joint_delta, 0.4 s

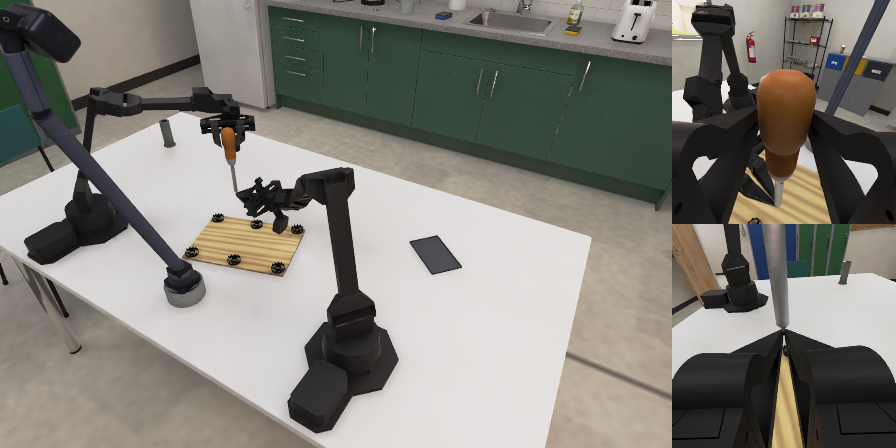R joints 52 22 109 114 46 46, 283 38 899, -9 97 -23, 100 9 -2, 2. L joints 39 23 74 80 98 82, 276 40 1070, -73 -66 -16, -67 74 1, 37. Camera -491 -757 1633, 68 40 -62, 52 -86 0

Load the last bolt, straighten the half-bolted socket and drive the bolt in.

R500501500499500500498 L498480534504470493495
